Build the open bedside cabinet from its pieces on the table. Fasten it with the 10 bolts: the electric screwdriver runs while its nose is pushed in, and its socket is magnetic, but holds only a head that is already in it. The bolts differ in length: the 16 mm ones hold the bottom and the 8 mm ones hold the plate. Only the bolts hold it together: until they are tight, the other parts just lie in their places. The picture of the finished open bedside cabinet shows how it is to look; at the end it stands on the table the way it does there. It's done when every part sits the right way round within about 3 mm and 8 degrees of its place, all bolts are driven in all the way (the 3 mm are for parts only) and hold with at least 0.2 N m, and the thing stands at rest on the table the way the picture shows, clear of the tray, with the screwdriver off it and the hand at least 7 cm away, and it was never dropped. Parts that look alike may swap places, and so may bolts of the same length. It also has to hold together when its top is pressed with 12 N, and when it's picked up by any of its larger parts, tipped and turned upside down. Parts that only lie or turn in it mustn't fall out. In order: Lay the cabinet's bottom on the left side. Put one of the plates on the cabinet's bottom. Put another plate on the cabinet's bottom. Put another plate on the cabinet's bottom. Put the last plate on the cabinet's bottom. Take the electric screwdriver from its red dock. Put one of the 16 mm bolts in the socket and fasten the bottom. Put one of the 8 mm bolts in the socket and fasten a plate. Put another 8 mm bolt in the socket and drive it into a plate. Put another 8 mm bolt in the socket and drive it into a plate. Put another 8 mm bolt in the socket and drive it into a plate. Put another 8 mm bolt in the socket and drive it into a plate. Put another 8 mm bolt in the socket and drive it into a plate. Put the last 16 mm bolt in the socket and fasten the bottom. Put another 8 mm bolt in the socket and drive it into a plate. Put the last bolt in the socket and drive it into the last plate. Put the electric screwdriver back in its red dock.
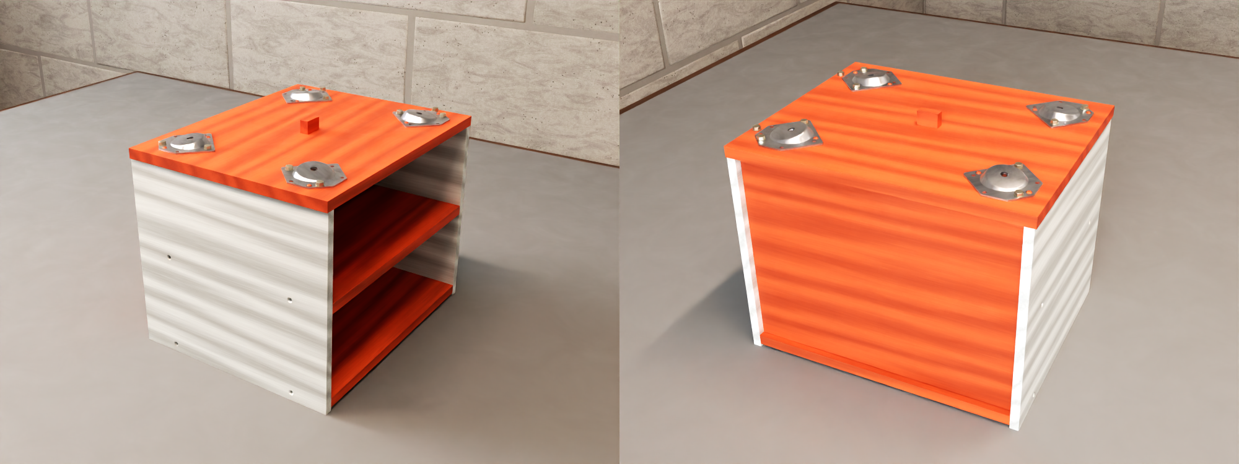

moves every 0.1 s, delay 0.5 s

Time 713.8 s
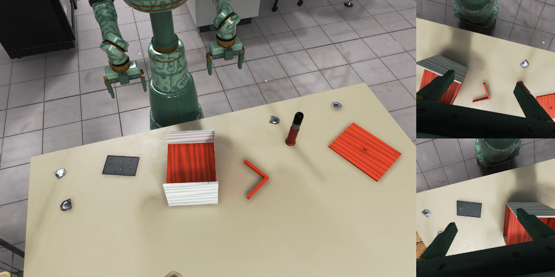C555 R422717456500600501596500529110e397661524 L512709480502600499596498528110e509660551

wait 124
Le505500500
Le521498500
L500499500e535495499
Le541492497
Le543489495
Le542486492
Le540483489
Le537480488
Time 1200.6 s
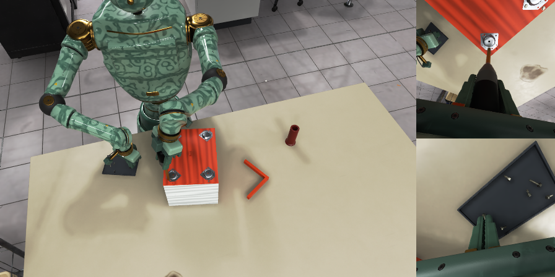C555 R412802426500600499414500550002e347725450 L460723384474595480557498418036e503698453

L501501501
hold
hold
hold
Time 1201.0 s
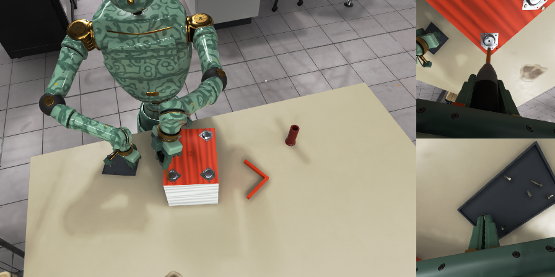C555 R412802426500600499414500550002e347725450 L460722384475595480557498418036e503698453

hold
L501503501
L501504501
L501504501
L501504501
hold
L501504501
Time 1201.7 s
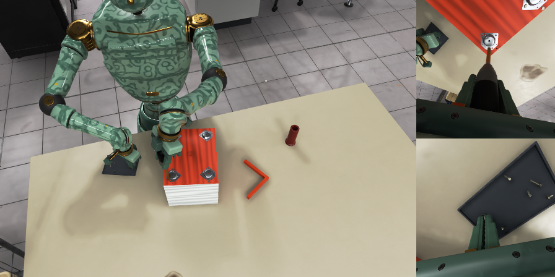C555 R412802426500600499414500550002e347725450 L460722384474595480557498418036e503698453

L501505501
hold
hold
hold
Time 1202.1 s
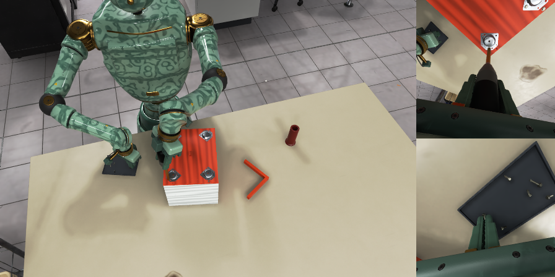C555 R412802426500600499414500550002e347725450 L460723384474595480557498418036e503699453

hold
hold
hold
L501505501
hold
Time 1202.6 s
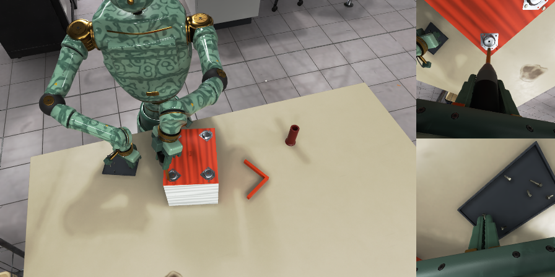C555 R412802426500600499414500550002e347725450 L460723384474595480557498418036e503699453

hold
hold
hold
hold
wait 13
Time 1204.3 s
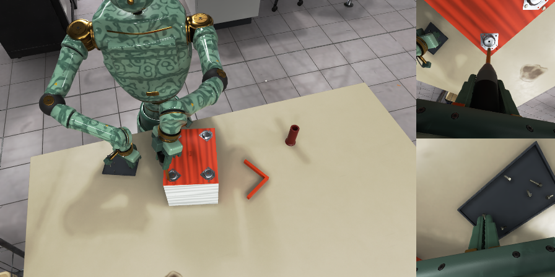C555 R412802426500600499414500550002e347725450 L460723384474595480557498418036e503699453

hold
hold
hold
hold
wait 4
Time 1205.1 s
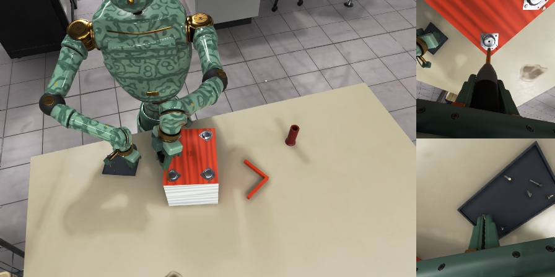C555 R412802426500600499414500550002e347725450 L460723384474595480557498418036e503699453

hold
hold
hold
hold
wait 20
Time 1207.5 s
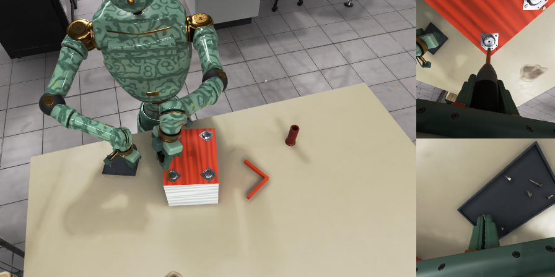C555 R412802426500600499414500550002e347725450 L460723384474595480557498418036e503699453

hold
hold
hold
hold
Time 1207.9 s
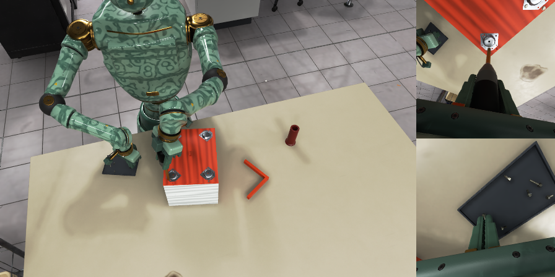C555 R412802426500600499414500550002e347725450 L460723384474595480557498418036e503699453

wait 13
R500495500500500500490 L500502500
R500486501 L500493500
R502477501500495499500 L500484504501500501500
R505472501500485496500 L502476511500501504500
R508471502499475494500 L504474523499503508500
R510473502498469492500 L505483537498506515500
R511475502497465491500 L507492546498508522500
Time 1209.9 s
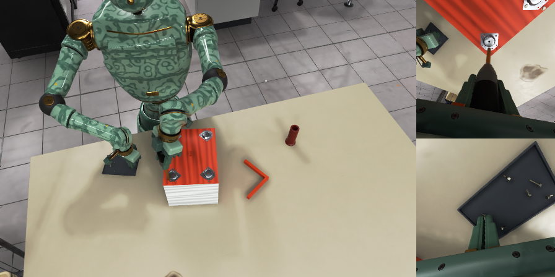C555 R412801426500600499414500550002e346723450 L460723384475595480557498418036e502698453

R511476503496464491500 L508494549497509525500e551544525
R510478503495465491500 L508493548497509526500
R510478502494465490500 L509494548496509526500
R511479502493465490500 L509496548496509525500
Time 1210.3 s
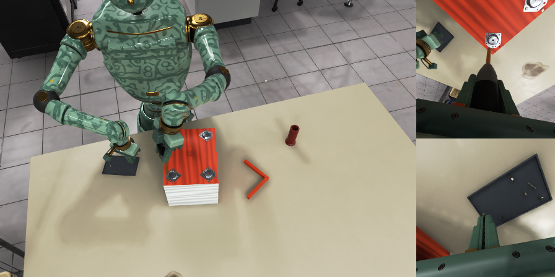C555 R414789427507600499404507526002e343717449 L460714391466592480554502416036e514700456

R510480501492466490500 L508498547496508523500
R510481501490465490500 L502503541497506518500e515539534
R510480502489466490500 L493510530498504510500
R509478502488466490500 L487514518499502505500
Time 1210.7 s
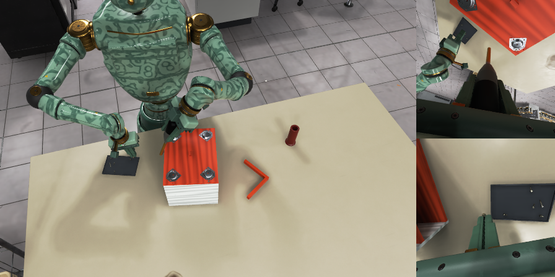C555 R419779428521598500406520472002e339712449 L464713411434572481541514410036e534719469

R510477503486467490500 L486512508500501502500
R511477503485468490500 L490508503
R512476502485468490500
R513475502486472491500
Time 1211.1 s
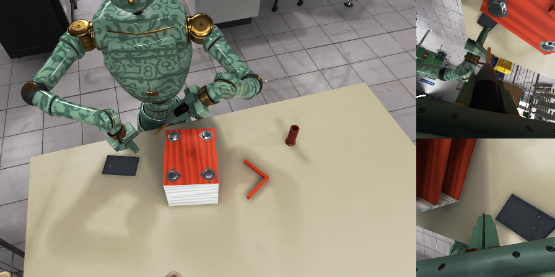C555 R423771429535594501436525427002e336709450 L466714429414549484528518406036e541735482

R514475503489481493500
R514478503494489496500 L500499501
R513483502497495499500
R509489501
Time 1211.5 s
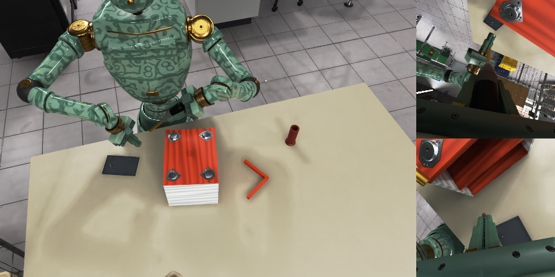C555 R427761429547588503482513402002e334706451 L461719431413547485526518405036e539738484

R504495501500500500500
hold
R500500501
hold
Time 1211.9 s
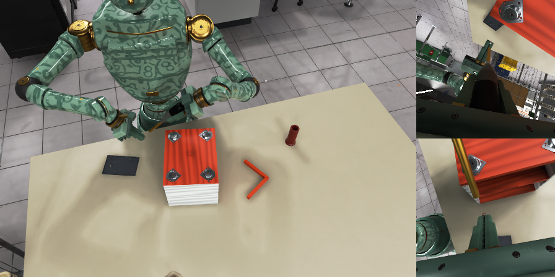C555 R433751430554584504508500400002e336703450 L461719432413547485526518405036e539738484

hold
hold
hold
hold
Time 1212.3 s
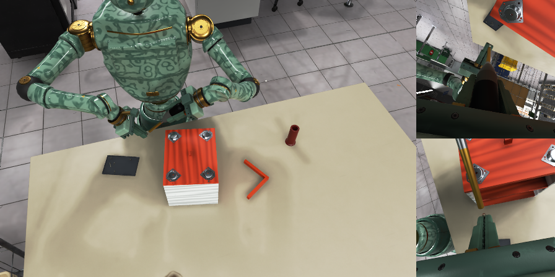C555 R435750430554584504508499400002e337703449 L461719431413547485526519405036e539739484

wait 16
R502496501
R506490501
R509486501
R510486500
R508490501
hold
hold
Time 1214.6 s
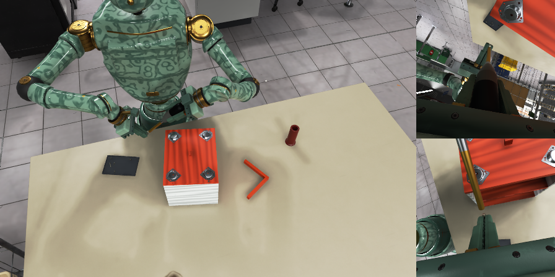C555 R436748430554584504508500400002e338702449 L461719431413547485526519405036e539739484

hold
R501498500
R498501500
R497502501
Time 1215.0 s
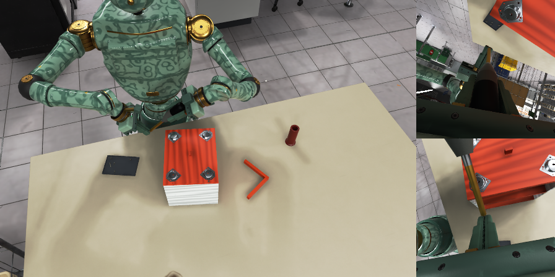C555 R438745430553585504508500400001e341700448 L462718432413547485526519405036e539738484

R498500502
R499499503
hold
hold
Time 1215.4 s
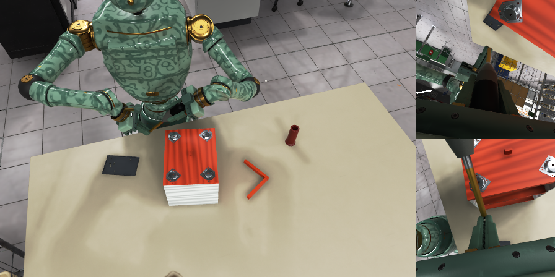C555 R438745430553585504508500400002e340700448 L462719431413547485526518405036e539738484

hold
hold
hold
hold
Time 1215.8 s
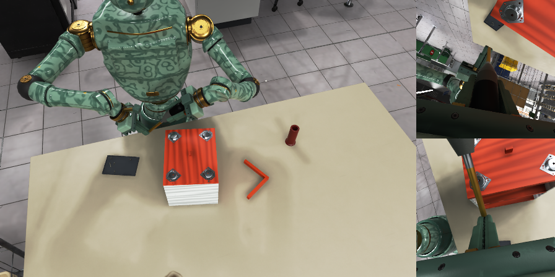C555 R437745431554584504508499400002e339700448 L461719432413547486526519405036e539738484

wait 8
R500499500
R500500499500500499514
R500500499500500499512
hold
hold
hold
hold
hold
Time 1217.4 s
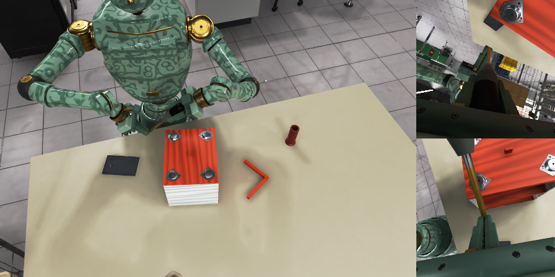C555 R437746430554584504508499400014e339701448 L462719431413547485526518405036e539739484

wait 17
R494496500
R485493498500499501504
R475501495495491503500 L503493500
R468515492488480507497 L507486499
R468526491484472509500 L510484489500500495500
R472530491484468511500 L510486475500499488500
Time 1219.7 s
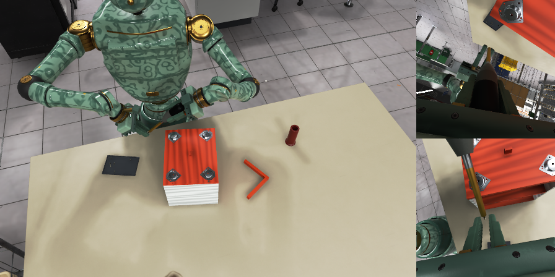C555 R437745430554584504508499400014e338701449 L462719431413547485526519405036e539739484

R475530491485467511500 L508491465501499482500
R476528492486466511500 L506496460501499478500
R475527493488466511500 L506499460500499476500
R474528492489466512500 L506500460500499474500
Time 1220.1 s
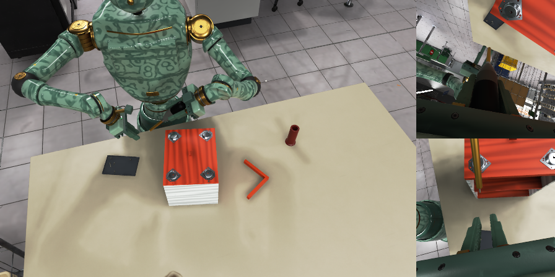C555 R424750427546589504534486407018e333699451 L464715430414549485526518405036e540734481

R474528492490466511500 L506499460501500474500
R474528491492464511500 L505497459501500475500e455458474
R473530490494464512500 L504498461500499479500
R473530491495465512500 L502503465499499484500
